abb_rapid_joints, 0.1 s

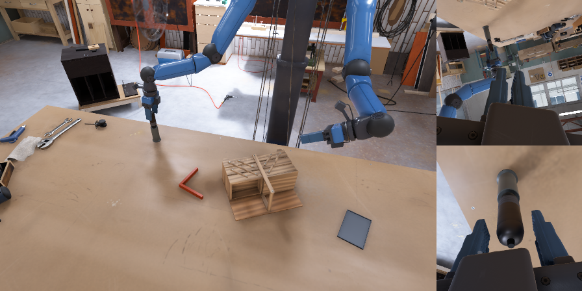R joints 52 28 61 -4 -83 -141, 403 -647 173, 1 -12 -99, 100 0 1, 56. L joints 7 37 57 63 -102 62, 632 90 359, -4 -88 -47, 88 -25 40, 10. Torso joints 841. Base. Camera 1379 -2 948, -72 -21 -67, -28 96 -1
T_ROB_R: MoveAbsJ [51.5,27.6,60.9,-3.9,-83.0,-141.3], vmax, fine, tool0;
T_ROB_R: g_MoveTo 55.8;
T_ROB_L: MoveAbsJ [7.4,36.9,57.3,62.6,-101.5,62.0], vmax, fine, tool0;
T_ROB_L: g_MoveTo 9.8;
Set_torso [840.9];
Set_base [0.0,0.0,0.0];

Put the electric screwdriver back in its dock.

T_ROB_R: MoveAbsJ [51.2,26.9,68.0,-3.9,-89.5,-141.5], vmax, fine, tool0;
T_ROB_L: MoveAbsJ [7.4,37.0,57.3,62.6,-101.4,62.0], vmax, fine, tool0;
T_ROB_L: g_MoveTo 9.9;
Set_base [0.0,0.1,0.0];
